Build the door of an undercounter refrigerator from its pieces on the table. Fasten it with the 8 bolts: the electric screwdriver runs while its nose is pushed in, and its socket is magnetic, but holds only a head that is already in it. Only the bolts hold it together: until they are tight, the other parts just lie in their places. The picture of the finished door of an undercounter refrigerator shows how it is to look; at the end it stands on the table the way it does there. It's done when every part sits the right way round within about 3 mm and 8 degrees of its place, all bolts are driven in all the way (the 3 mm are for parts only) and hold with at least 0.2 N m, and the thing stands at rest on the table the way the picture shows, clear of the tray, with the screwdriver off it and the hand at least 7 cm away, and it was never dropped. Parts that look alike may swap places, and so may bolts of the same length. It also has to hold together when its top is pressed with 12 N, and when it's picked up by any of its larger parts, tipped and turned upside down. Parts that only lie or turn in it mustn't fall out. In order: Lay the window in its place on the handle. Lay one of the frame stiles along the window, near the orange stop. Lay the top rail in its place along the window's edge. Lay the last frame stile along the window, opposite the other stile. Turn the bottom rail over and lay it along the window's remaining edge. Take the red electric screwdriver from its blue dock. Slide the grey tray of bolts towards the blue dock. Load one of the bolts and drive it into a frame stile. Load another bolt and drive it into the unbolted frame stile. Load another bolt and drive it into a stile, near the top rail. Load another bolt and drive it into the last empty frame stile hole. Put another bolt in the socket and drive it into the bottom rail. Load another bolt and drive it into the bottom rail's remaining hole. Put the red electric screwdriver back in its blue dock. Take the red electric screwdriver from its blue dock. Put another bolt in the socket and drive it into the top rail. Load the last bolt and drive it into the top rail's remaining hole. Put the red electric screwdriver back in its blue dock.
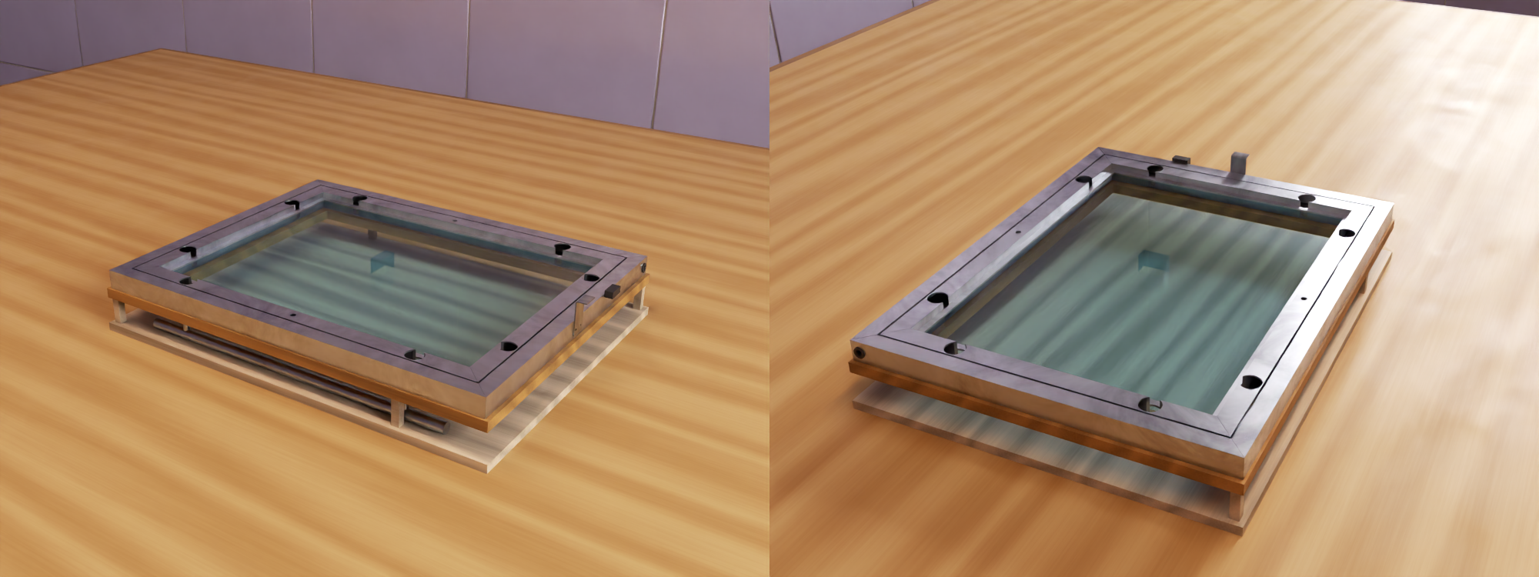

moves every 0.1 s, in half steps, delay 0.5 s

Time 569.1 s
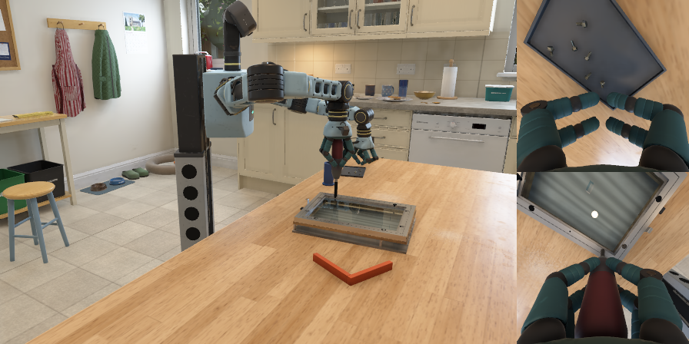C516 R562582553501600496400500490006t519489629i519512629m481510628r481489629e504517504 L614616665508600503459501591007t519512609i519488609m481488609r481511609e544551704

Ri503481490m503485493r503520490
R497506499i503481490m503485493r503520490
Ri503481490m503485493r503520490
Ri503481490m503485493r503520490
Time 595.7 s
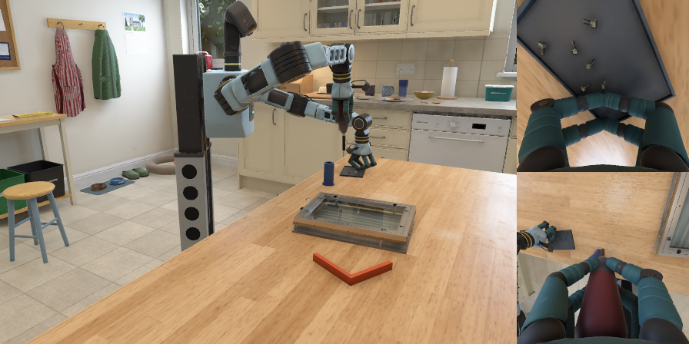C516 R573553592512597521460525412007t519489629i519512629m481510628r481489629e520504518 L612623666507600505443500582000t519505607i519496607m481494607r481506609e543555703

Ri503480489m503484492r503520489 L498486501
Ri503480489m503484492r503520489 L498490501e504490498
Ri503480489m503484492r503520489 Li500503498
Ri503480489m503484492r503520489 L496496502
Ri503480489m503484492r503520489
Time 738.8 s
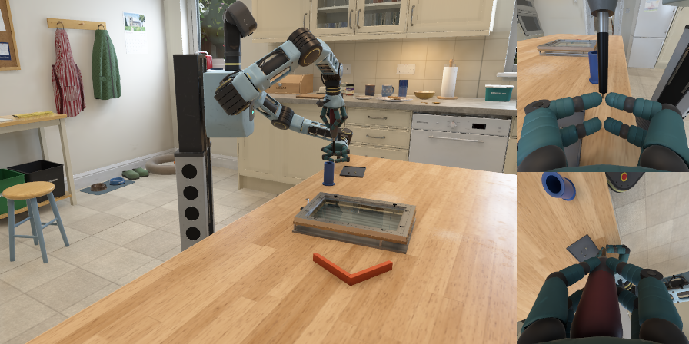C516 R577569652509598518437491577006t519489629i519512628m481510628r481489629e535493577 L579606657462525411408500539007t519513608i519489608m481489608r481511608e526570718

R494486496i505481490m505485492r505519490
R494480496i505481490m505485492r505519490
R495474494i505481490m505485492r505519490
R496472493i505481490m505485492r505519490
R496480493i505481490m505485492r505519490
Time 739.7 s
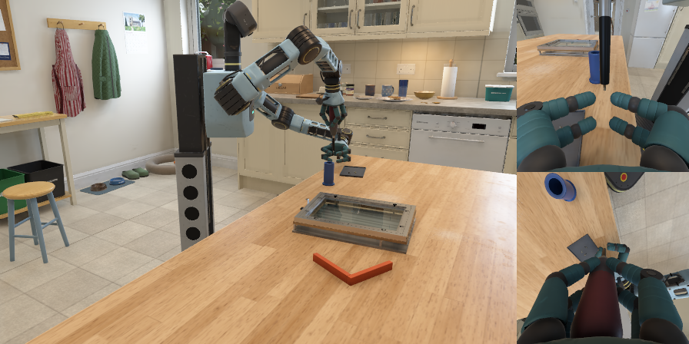C516 R576566651509598518437491577006t519489629i519512628m481510628r481489629e534492576 L579606657462525411408500539015t519516609i519484609m481484609r481516609e526570718

Ri505481490m505485492r505519490
Ri505481490m505485492r505519490
Ri505481490m505485492r505519490
Ri505481490m505485492r505519490
Ri505481490m505485492r505519490
Ri505481490m505485492r505519490
Ri505481490m505485492r505519490
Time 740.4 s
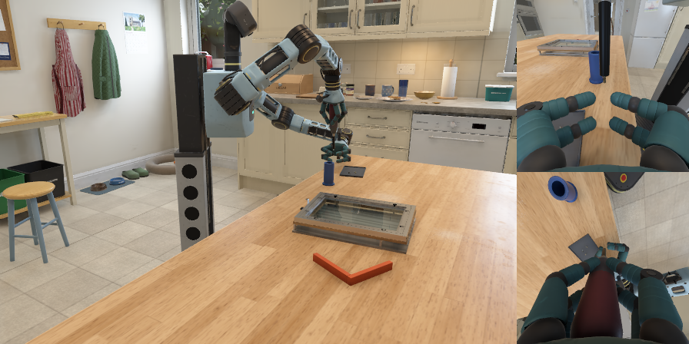C516 R576564651509598518437491577006t519489629i519512628m481510628r481489629e534491575 L579606657462525411408500539015t519516609i519484609m481484609r481516609e526570718

Ri505481490m505485492r505519490
Ri505481490m505485492r505519490
Ri505481490m505485492r505520490
Ri505481490m505485492r505520490
Ri505481490m505485492r505520489
Ri505481490m505485492r505520489
Ri505481490m505485492r505520489
Ri505481490m505485492r505520489
Ri505481490m505485492r505520489
Ri505481490m505485492r505520489
Ri505481490m505485492r505520489
Ri505481490m505485492r505520489
Ri505481490m505485492r505520489
Ri505481490m505485492r505520489
Ri505481490m505485492r505520489
Ri505481490m505485492r505520489
Ri505481490m505485492r505520489
Ri505481490m505485492r505520489
Ri505481490m505485492r505520489
Ri505481490m505485492r505520489
R496492497i505481490m505485492r505520489
R495486494i505481490m505485492r505520489 L499496503
R488486479500496500500i505481490m505485492r505520489 L508490516503498501500
R476490460498492501500i505481490m505485492r505520489 L521484525510496506500t500498500i500502500m500502500r500498500
R464498435496488500500i505481490m505485492r505520489 L537484517526488516500t500497499i500504498m500504498r500496498
R452502416496484500500i505481490m505485492r505520489 L555490500544478530500t500495497i500509495m500508495r500491495
R445504402496480500500i505481490m505485492r505520489 L574498477567466545500t500492494i500513491m500512491r500487491
R439504394495478503500i505481490m505485492r505520489 L584504463583454555500t500492495m500511492
R439504389495476503500i505481490m505485492r505520489 L584508457593442559500t500494497i500508496m500508496r500492496
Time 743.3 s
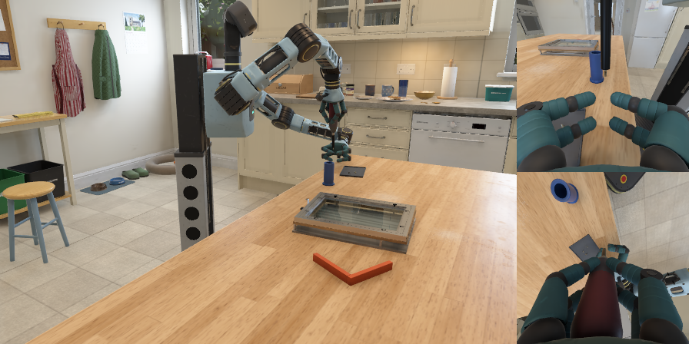C516 R575563649509598518436491577006t519489629i519512628m481510628r481489629e533490574 L580606659463526411408499538015t519516609i519484609m481484609r481516609e527570718

R439502385493476504500i505481490m505485492r505520489 L574510459597432557500t500504504i500493506m500494506r500506506e553438454
R439502385492476502500i505481490m505485492r505520489 L557510466594422552500
R440502382492478502500i505481490m505485492r505520489e452500401 L537510471593412544500
R441506384492476502500i505481490m505485492r505520489 L517512476588404535500
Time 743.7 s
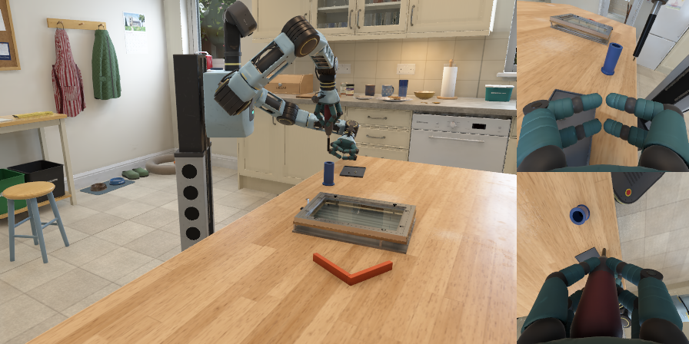C516 R567564636507598517429493570006t519489629i519512628m481510628r481489629e531486562 L590605659467543416407472522000t519509605i519494604m481493604r481507604e532565716

R443510383492476502500i505481490m505485492r505520489 L498514479584400526500
R446510384492474502500i505481490m505485492r505520489e449548391 L480514481577394516500
R450508384494474501500i505481490m505485492r505520489e448574385 L465514484572394507500
R456508383492474502500i505481490m505485492r505520489e442594386 L459512489565398501500
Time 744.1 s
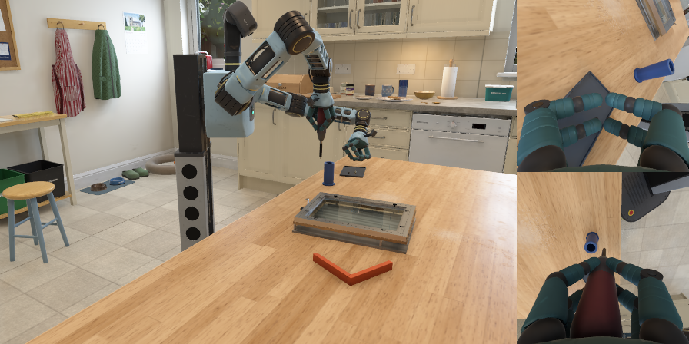C516 R558565616505599514420495560006t519489629i519512628m481510628r481489629e524484545 L602608654476574438425445463004t519511608i519490607m481490608r481510608e541556708

R458510382492474502500i505481490m505485492r505520489e435606394 L461514493555412498500
R462514381491474500500i505481490m505485492r505520489e426618407 L469522495537438498500
R465516379491474500500i505481490m505485492r505520489 L481528498521464498500
R470516379491474500500i505481490m505486492r505520489 L488524499
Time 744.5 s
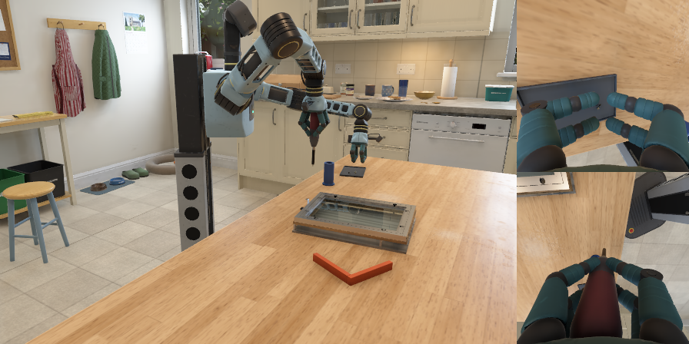C516 R548566596503599512412497548006t519489629i519512628m481510628r481489629e515487527 L602611651490595471473469409008t519512609i519488609m481488609r481511609e543549708

R474512379491472500500i505481490m505485492r505520489
R479508379490472498500i505481490m505486492r505520489
R481508380488472499500i505481490m505486492r505520489
R485508378488472499500i505481490m505486492r505520489
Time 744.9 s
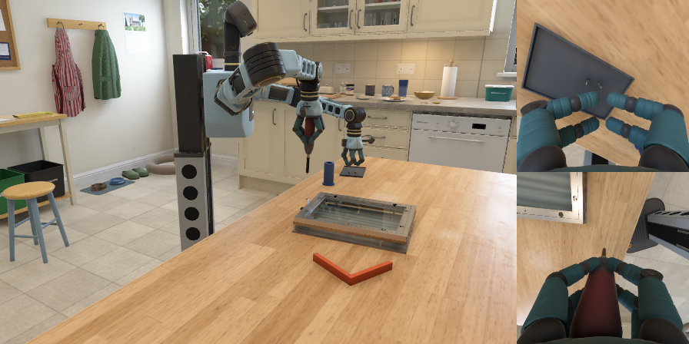C516 R542568576502600509406498534006t519489629i519512628m481510628r481489629e503505507 L596614650499600498519498402008t519512609i519488609m481488609r481512609e545546707

R487508377488472499500i505481490m505486492r505520489e422564505
R488508379490472498500i505481490m505486492r505520489
R488510384490472498500i505481491m505486493r505520490e432528511
R487508400491476500500i505481490m505485493r505520489
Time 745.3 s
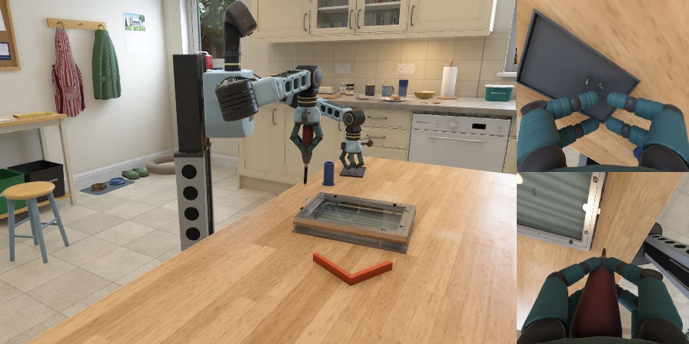C516 R538571555502600506402501518006t519489629i519512628m481510628r481489629e486526498 L595616650499600500523501403008t519512609i519488609m481488609r481512609e545547705

R489506419491480500500i505481490m505485493r505520489e458502509
R492502446i505481490m505485492r505520489
R496500469496494500500i505481490m505485492r505520489
Ri505481490m505485492r505520489e495490498
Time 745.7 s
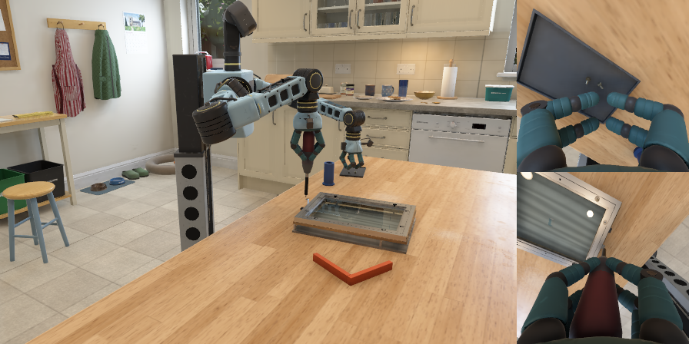C516 R536573534503600502400503502006t519489629i519512628m481510628r481489629e472540498 L595616650498600500523501403008t519512609i519488609m481488609r481512609e545547705

Ri505481490m505485492r505520489
Ri505481490m505485492r505520489
Ri505481490m505485492r505520489
Ri505481490m505486492r505520489
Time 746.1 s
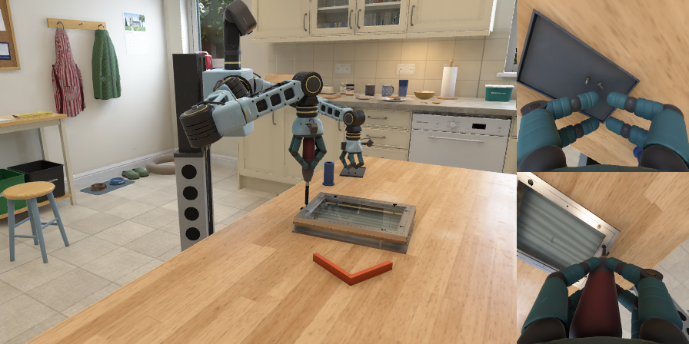C516 R535574521503600499400503491006t519489629i519512628m481510628r481489629e463542500 L595616650498600500523501403008t519512609i519488609m481488609r481512609e545546705

Ri505481490m505486492r505520489
Ri505481490m505486493r505520489
Ri505481490m505486493r505520489
Ri505481490m505486493r505520489
